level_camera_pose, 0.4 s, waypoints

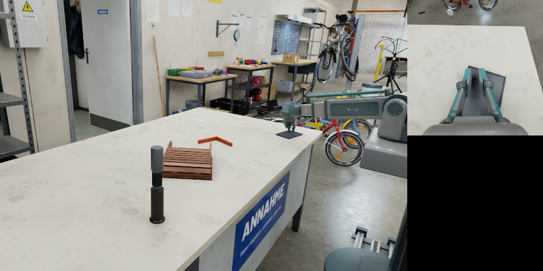R 568 508 1767, 37 64 67, 88 0 -48, 15. Base. Camera 540, 1 31 95, 100 -4 0
R642627692537564567588500452015 B500500500

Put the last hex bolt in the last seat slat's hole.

R642630692538564567587501450015
